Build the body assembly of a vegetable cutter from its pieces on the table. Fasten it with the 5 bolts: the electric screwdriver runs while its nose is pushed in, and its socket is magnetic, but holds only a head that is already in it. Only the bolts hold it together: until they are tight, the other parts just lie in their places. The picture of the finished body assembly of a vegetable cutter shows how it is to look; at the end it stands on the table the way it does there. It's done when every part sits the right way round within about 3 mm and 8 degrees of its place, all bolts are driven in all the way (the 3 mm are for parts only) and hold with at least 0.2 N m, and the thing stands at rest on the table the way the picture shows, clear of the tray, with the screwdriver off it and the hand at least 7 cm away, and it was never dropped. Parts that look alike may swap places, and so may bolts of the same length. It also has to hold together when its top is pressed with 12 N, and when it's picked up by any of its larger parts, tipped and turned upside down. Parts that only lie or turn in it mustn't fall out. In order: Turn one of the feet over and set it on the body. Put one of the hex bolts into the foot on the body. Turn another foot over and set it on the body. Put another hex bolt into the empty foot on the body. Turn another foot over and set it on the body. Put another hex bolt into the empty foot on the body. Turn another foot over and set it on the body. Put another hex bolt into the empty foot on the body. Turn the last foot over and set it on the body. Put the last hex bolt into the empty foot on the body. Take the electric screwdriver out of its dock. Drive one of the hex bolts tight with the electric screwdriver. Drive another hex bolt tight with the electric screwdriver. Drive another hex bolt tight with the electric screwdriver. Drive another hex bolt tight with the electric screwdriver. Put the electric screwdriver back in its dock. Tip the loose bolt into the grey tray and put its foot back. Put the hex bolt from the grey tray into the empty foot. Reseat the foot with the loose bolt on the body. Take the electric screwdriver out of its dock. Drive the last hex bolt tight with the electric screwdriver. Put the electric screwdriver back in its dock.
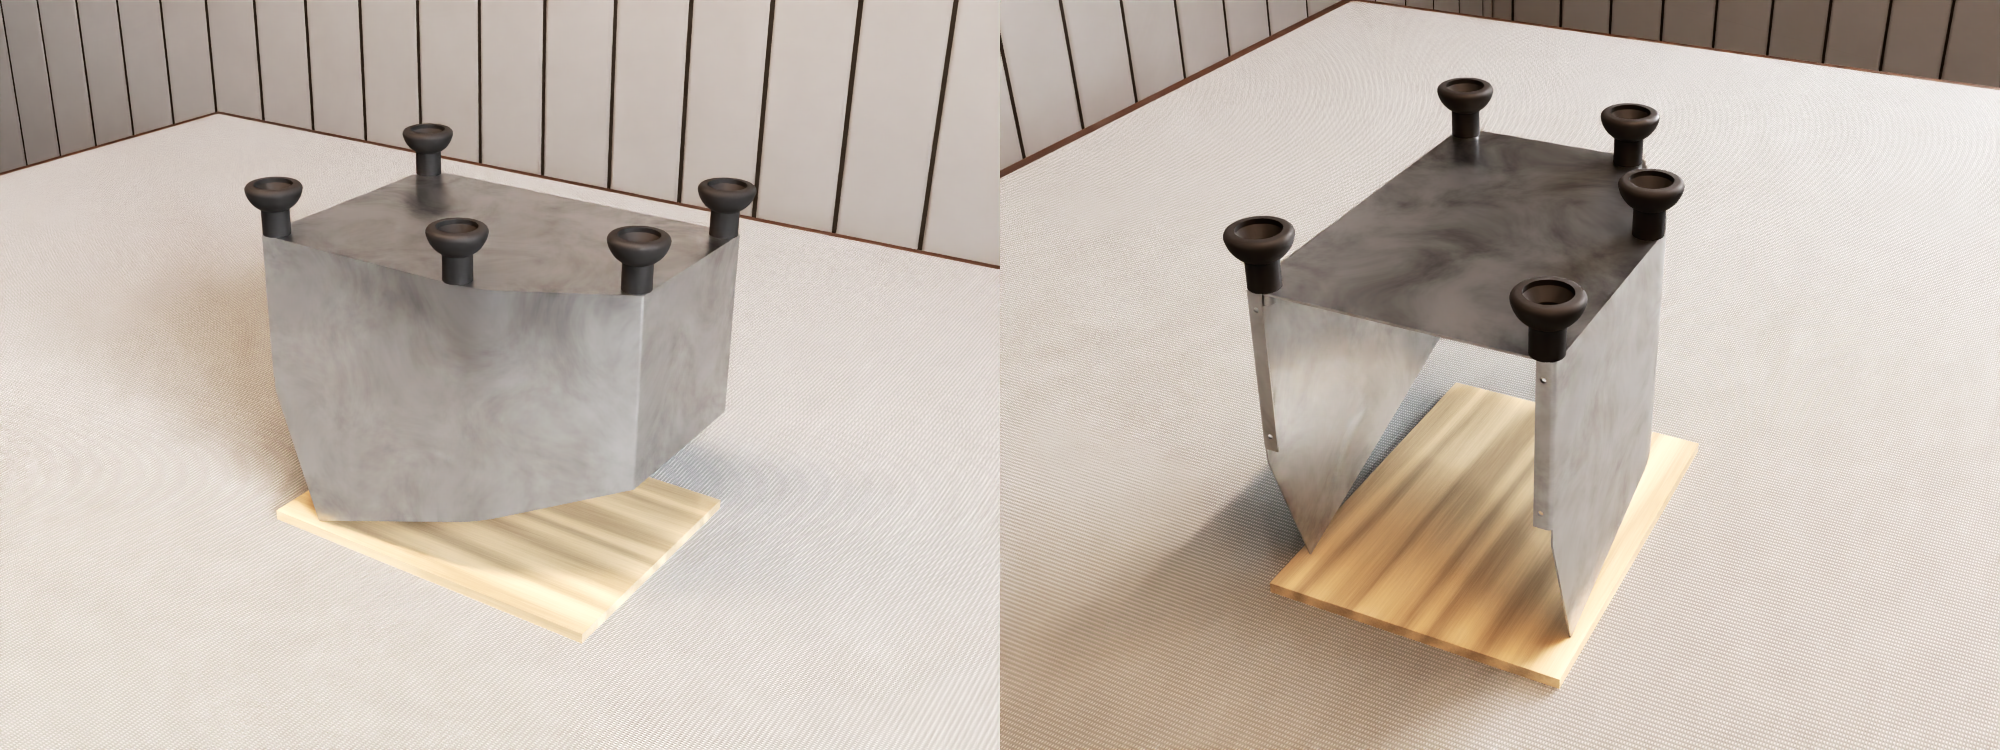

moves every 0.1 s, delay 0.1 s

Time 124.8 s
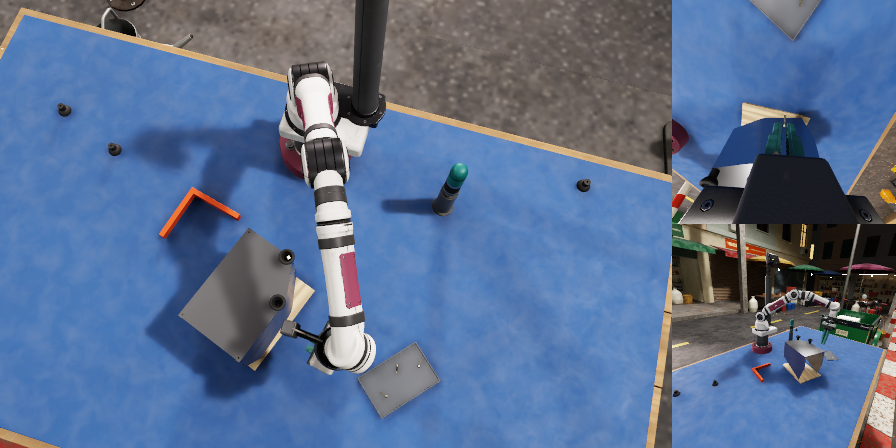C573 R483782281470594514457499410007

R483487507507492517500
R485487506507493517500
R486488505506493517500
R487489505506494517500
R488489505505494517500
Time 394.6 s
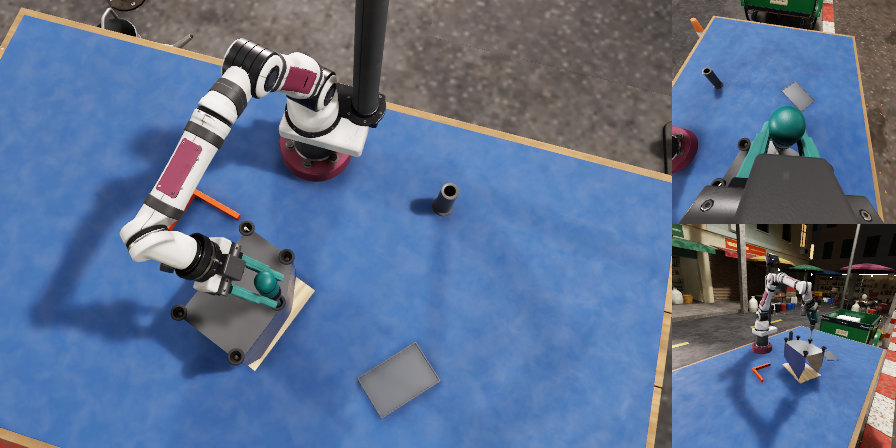C573 R471744298562577486477501403034

R500503499
hold
R501503500
R500503500
R500503500
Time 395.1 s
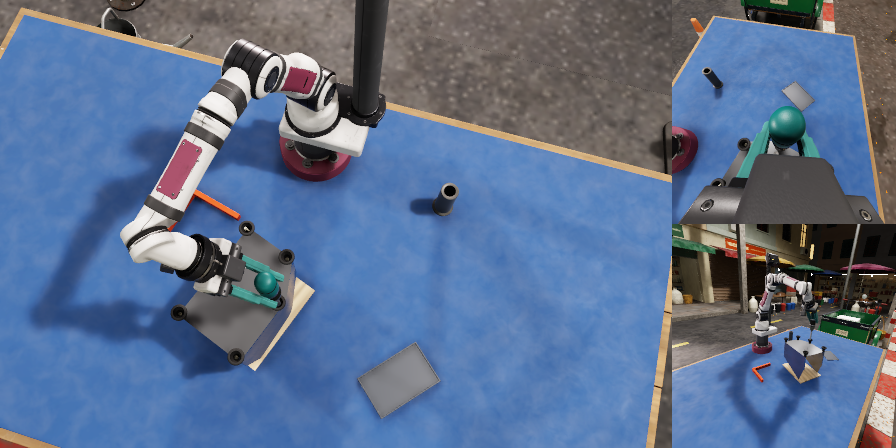C573 R471744298562577486477501403034

R500504500
hold
hold
hold
R500504500
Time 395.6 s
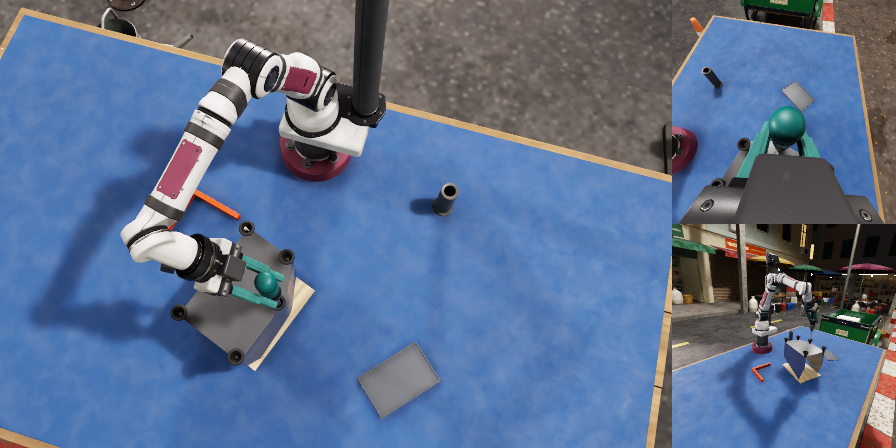C573 R471745298562577486477501403034

hold
hold
hold
hold
R501504499
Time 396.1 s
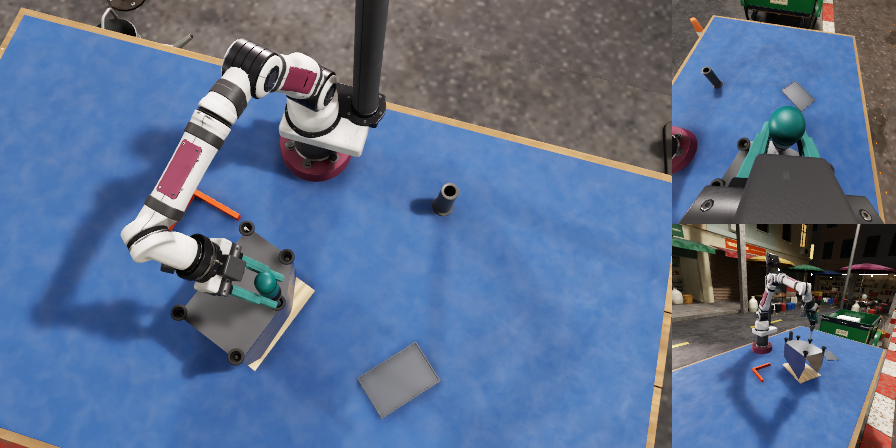C573 R471745298562577486477501403034

hold
hold
R500503500
hold
R500504500
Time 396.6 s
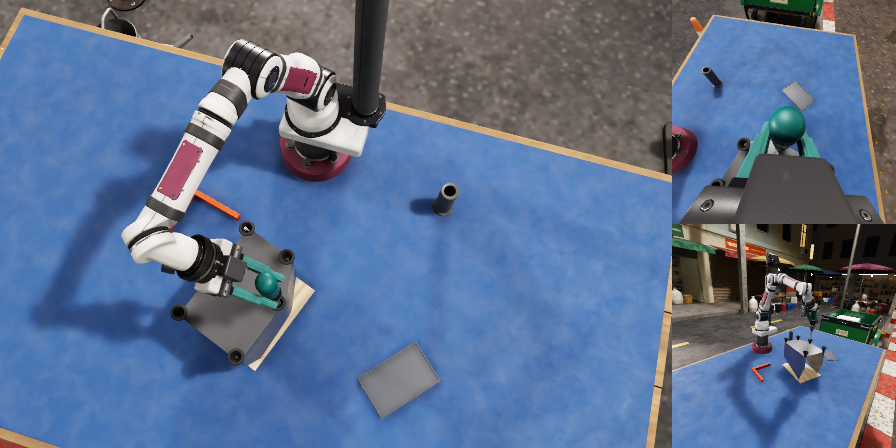C573 R471745298562578486477501403034

hold
hold
hold
hold
hold
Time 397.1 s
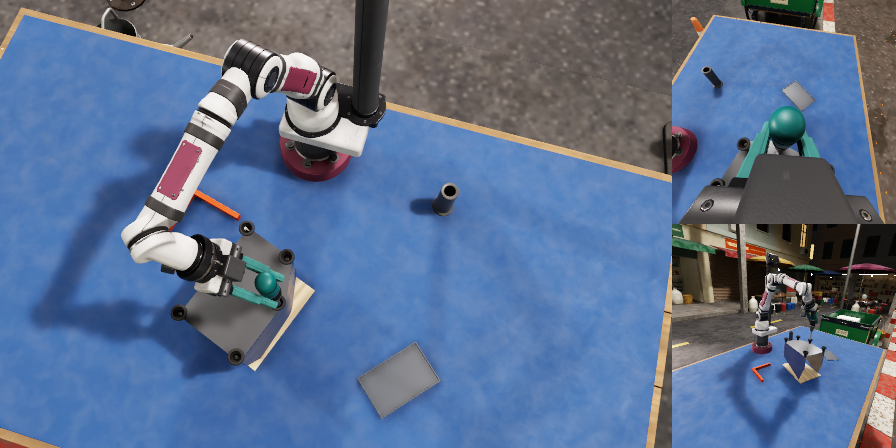C573 R471745298562577486477501403034

hold
hold
hold
hold
hold
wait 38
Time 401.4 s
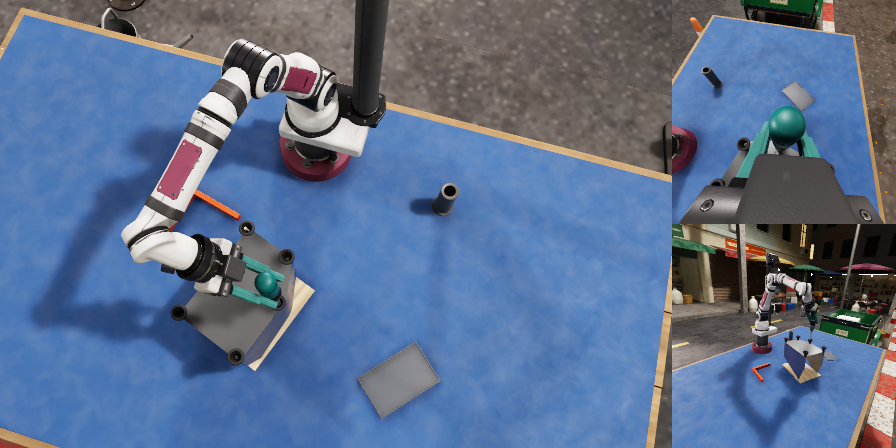C573 R471745298562577486477501403034

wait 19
R501502499
R501500499
R500498500
R500497500
R500495499
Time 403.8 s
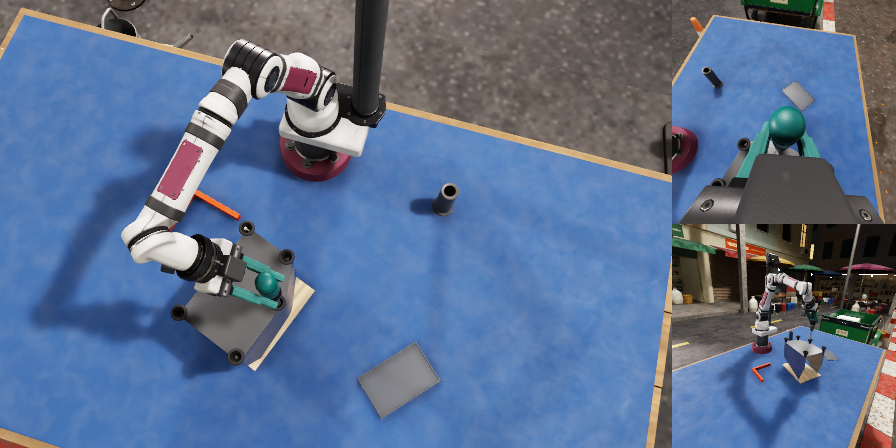C573 R471745298562578486477501403034

R500491499
R498485498499501499500
R496482496499502499500
R492482489499504500500
R487485481500506500500
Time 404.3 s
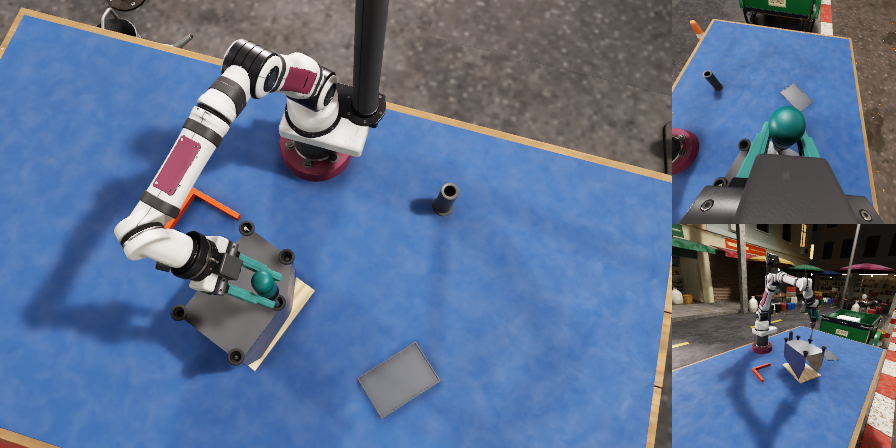C573 R470739297562577485476500403034

R480490472500509499500
R473494464499512500500
R471497462499513500500
R474500464499513499500
R480502471499511499500
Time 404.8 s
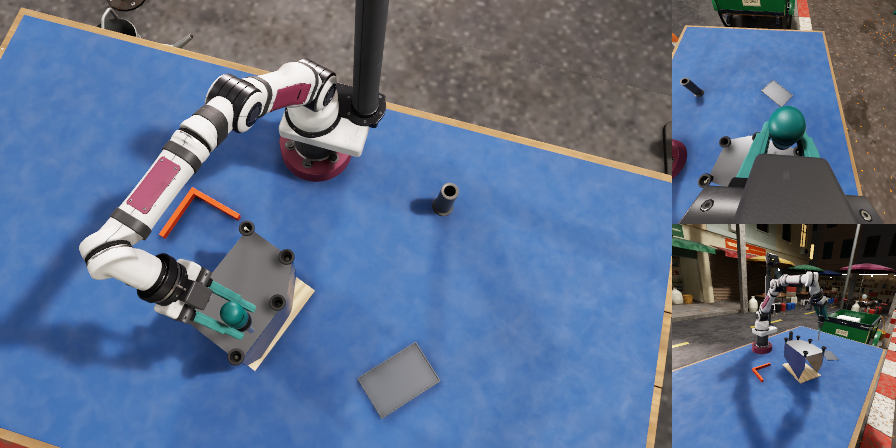C573 R459734282558578475460501408034

R487502481499507500500
R493501490499504500500
R497500496
hold
hold
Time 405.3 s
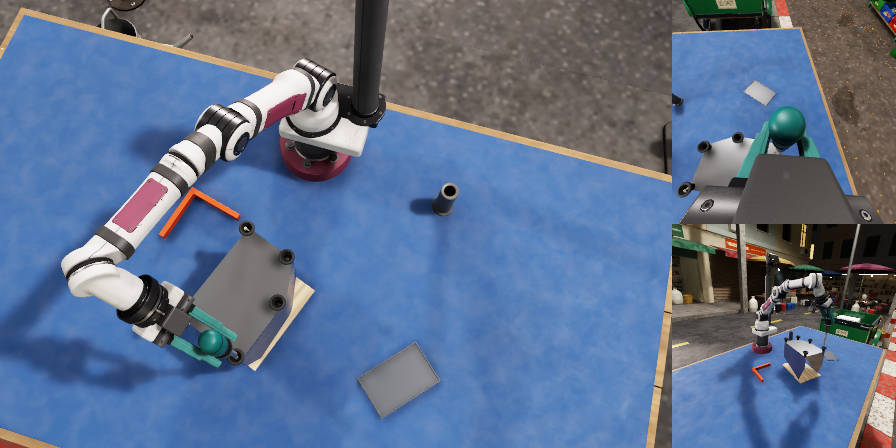C573 R452735273556577468450500413034

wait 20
R500500500
R499503499
R499507499
R499508500
R500507500
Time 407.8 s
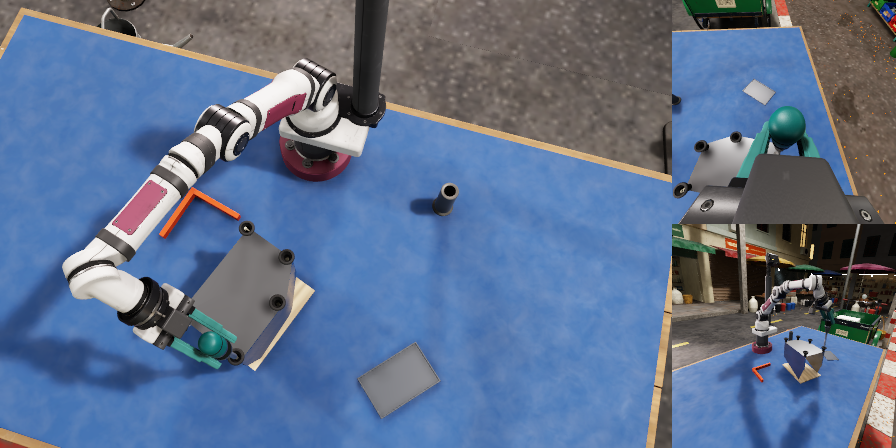C573 R452738273556577468450500413034

R500507500
R500506500
R500504501
R500502501
hold
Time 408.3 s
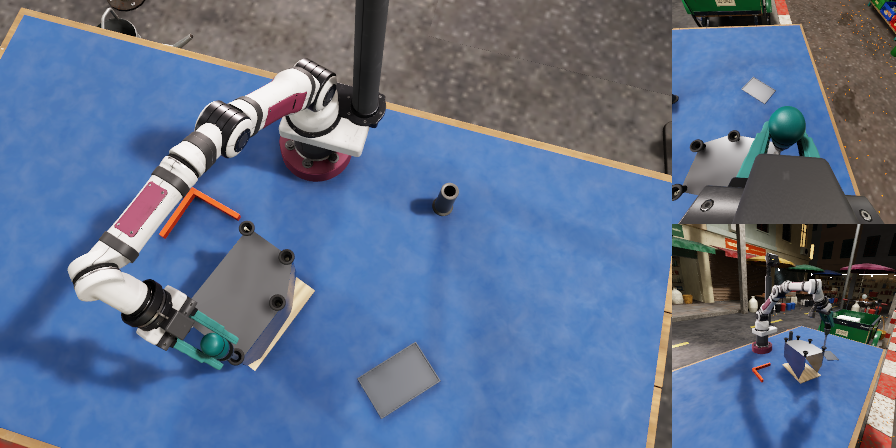C573 R452741273556577468450500413034

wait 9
R499500500
hold
R499501500
R499501500
R499501500
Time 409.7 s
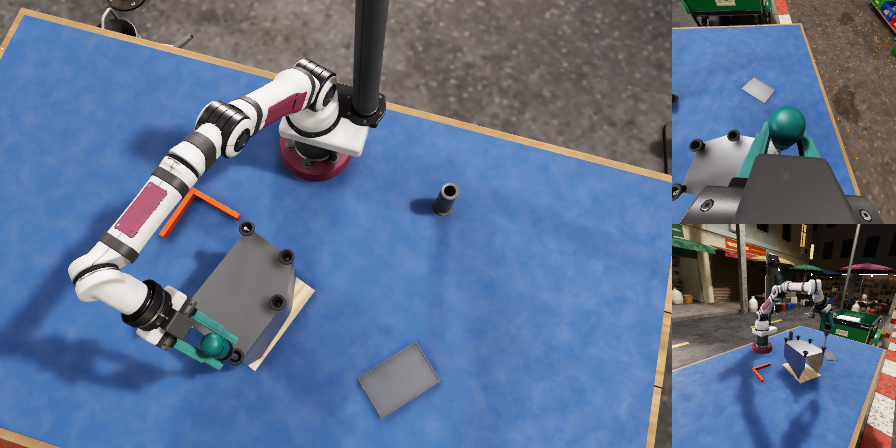C573 R452742273556577468450500413034

R499501500
R500501500
R500501500
R501501501
R502500501
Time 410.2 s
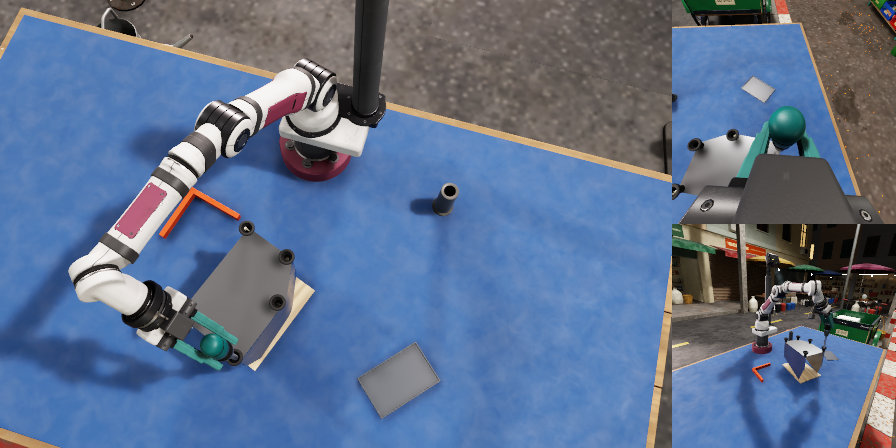C573 R452743273555577468450500413034

R502500500
hold
hold
R501499500
hold
hold
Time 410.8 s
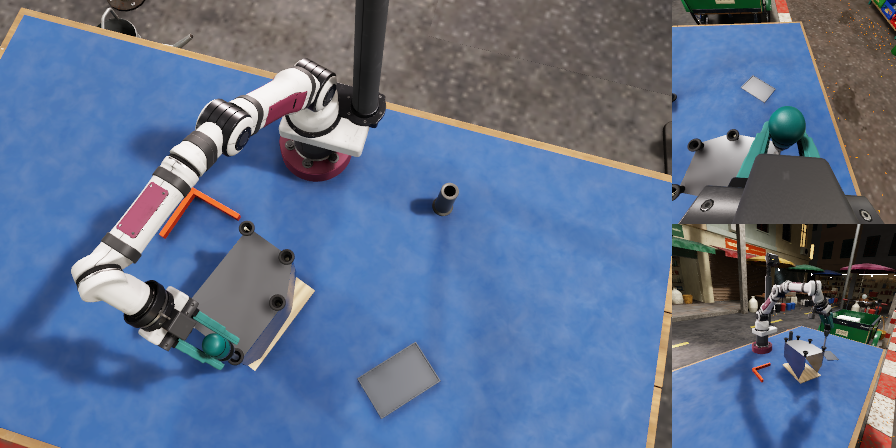C573 R452743273555577468450500413034

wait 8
R500499500
hold
R500500500
hold
R500500500
R499500499
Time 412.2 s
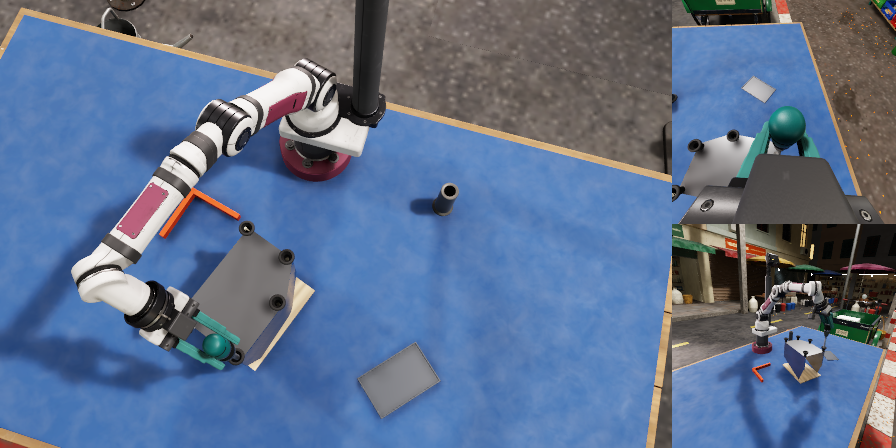C573 R452743273555577468450500413034

hold
R500500499
R502500499
R502500500
R501500501
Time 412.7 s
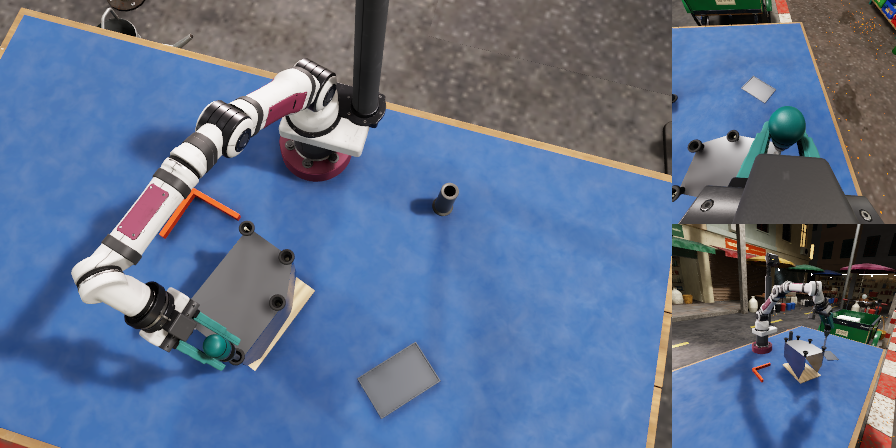C573 R453743273555577469450501413034

R500500502
R499500502
R498500501
R498500500
R498500499
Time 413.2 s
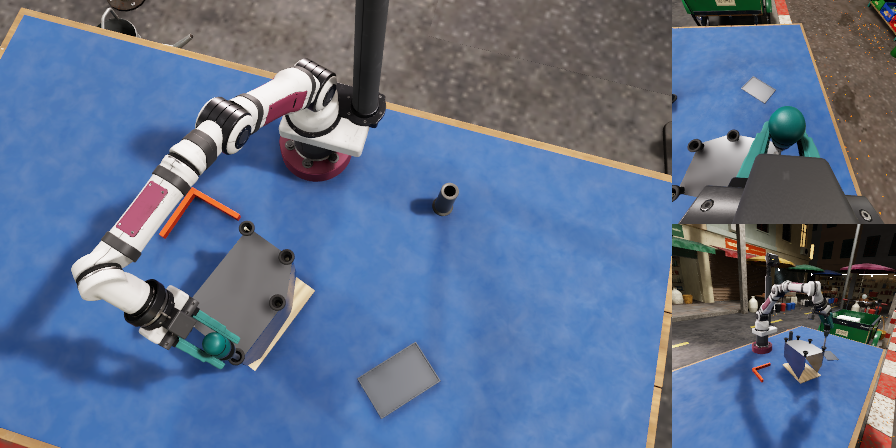C573 R452743273556576468450500413034

R498500498
R499500498
R501501498
R501501499
R501501501
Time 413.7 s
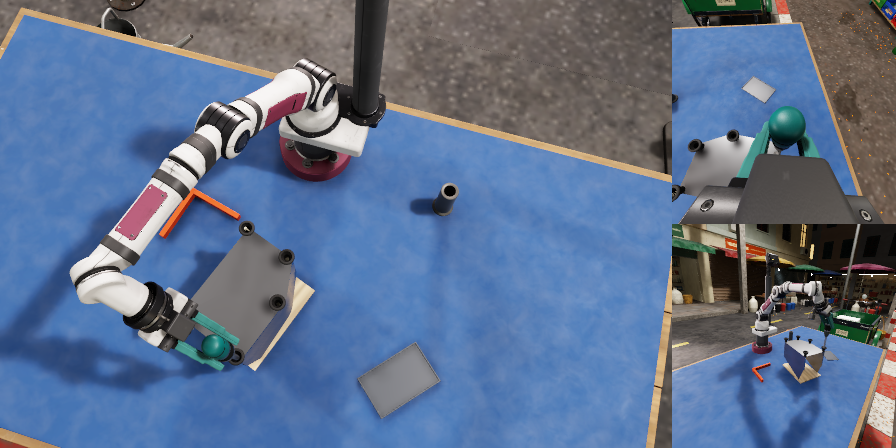C573 R452743273556577469450501413034

hold
hold
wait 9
R500503500
hold
R500503500
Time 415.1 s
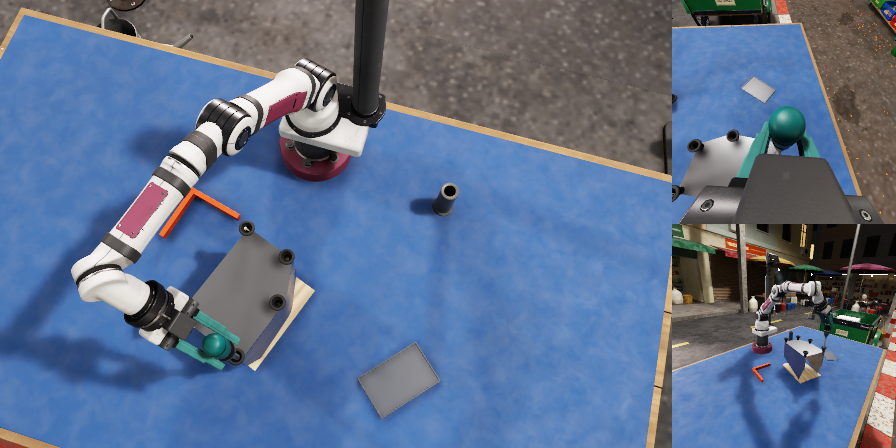C573 R452743273556577468450500413034

hold
R500503499
R500504499
hold
hold
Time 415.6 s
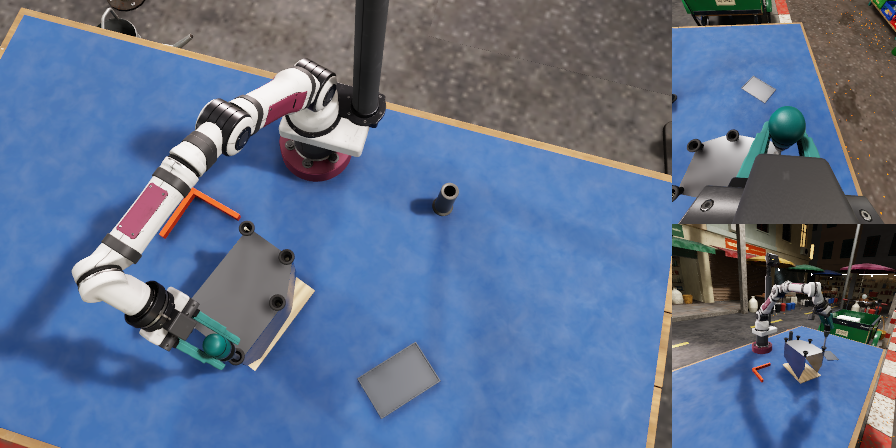C573 R452744273556577468450500413034

hold
R500503500
hold
hold
R500504499
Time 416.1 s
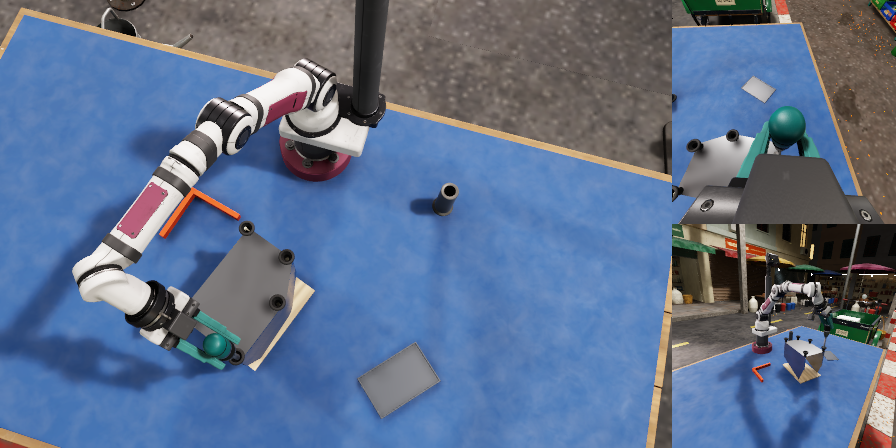C573 R452744273556577468450500413034

hold
hold
hold
hold
hold
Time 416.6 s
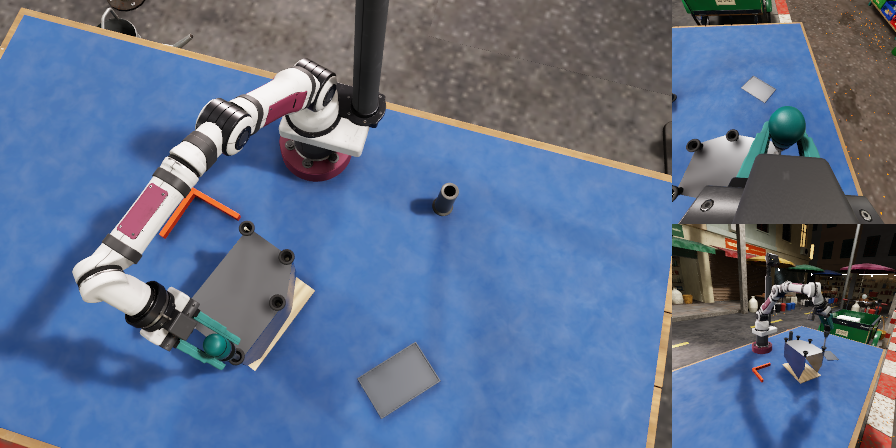C573 R452744273556577468450500413034

hold
hold
hold
hold
R500504500
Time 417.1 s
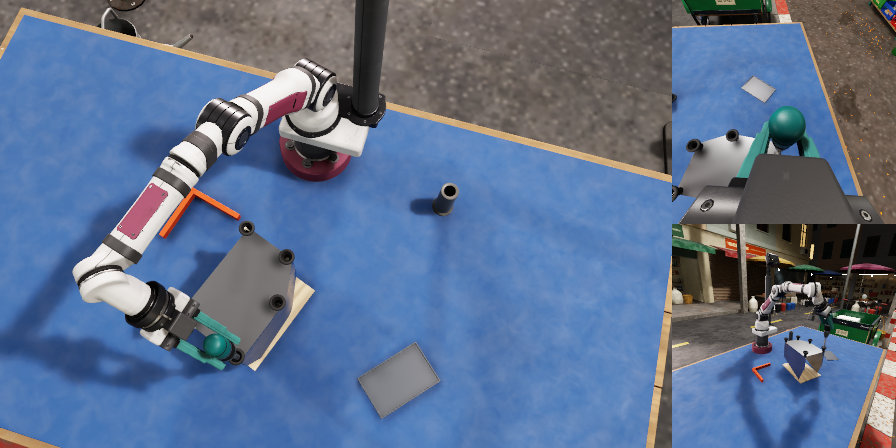C573 R452744273556577468450500413034

hold
R500504499
R500504499
hold
R500505500
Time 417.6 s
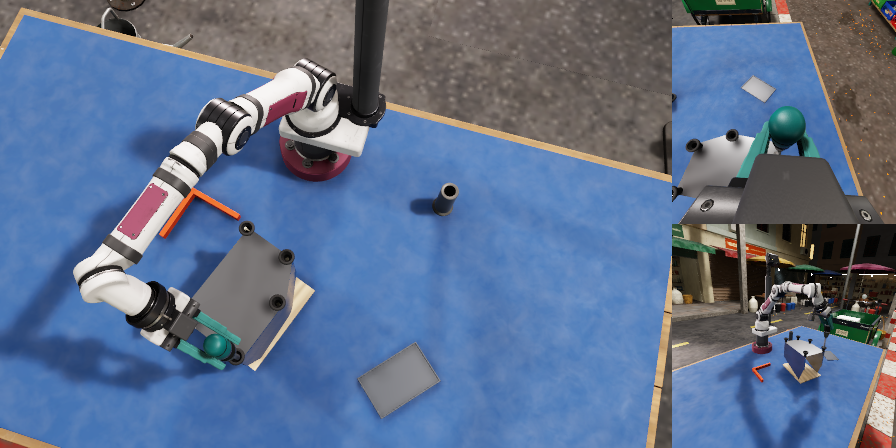C573 R452745273556577468450500413034

hold
hold
R500504499
hold
hold
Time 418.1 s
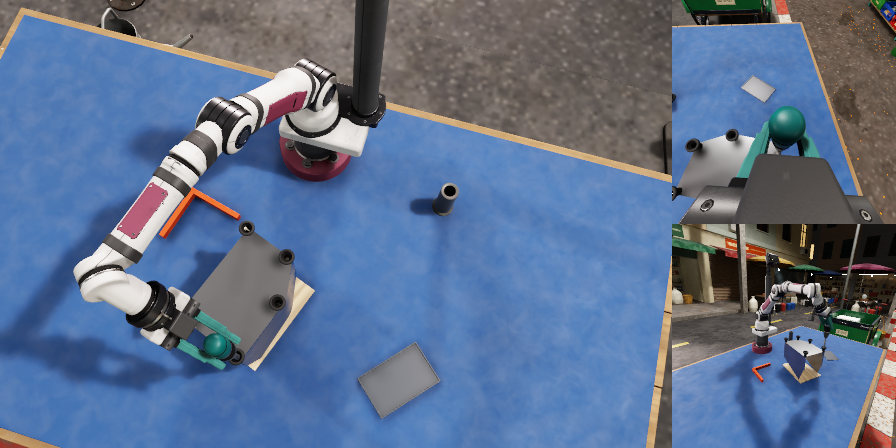C573 R452745273556577468450500413034

hold
R500504499
hold
R500504500
hold
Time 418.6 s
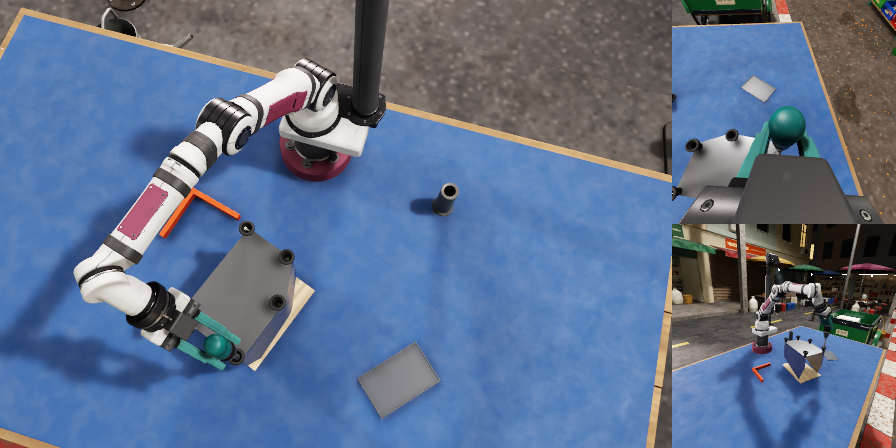C573 R452745273556577468450500413034

R500505499
hold
R500504499
hold
hold
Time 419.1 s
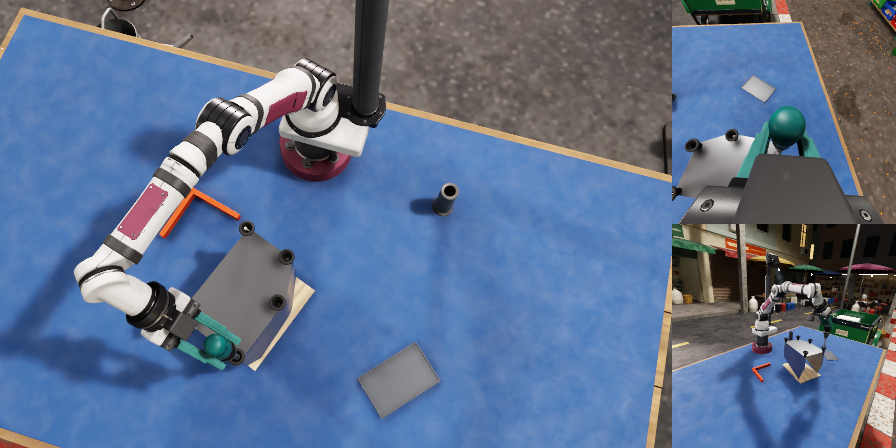C573 R452745273556577468450500413034

R500505500
hold
hold
R500504499
hold
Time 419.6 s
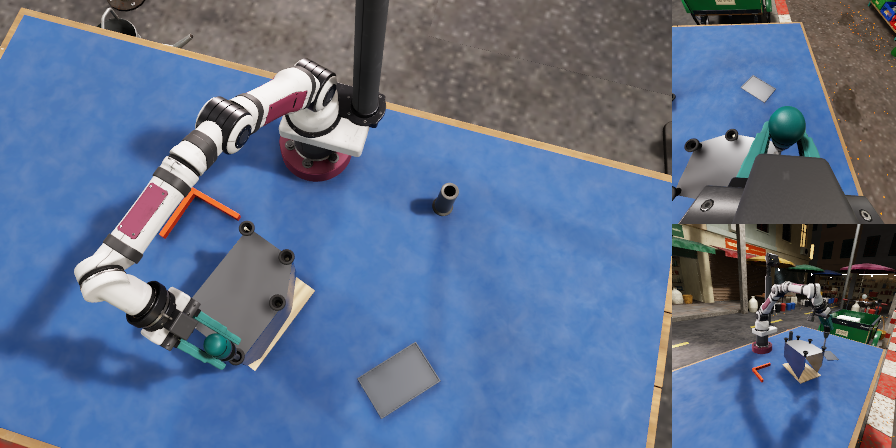C573 R452745273556577468450500413034

hold
hold
hold
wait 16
R500503499
R500502500
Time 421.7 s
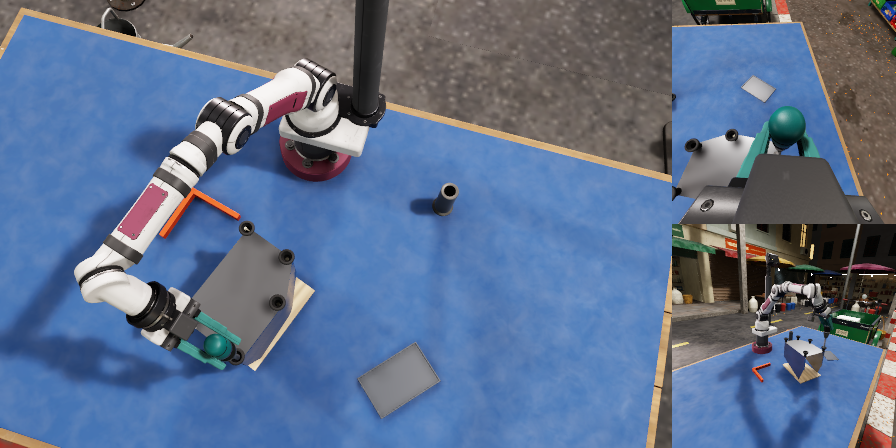C573 R452745273556577468450500413034

R500501500
R500499500
R500498499
R500496500
R500494500
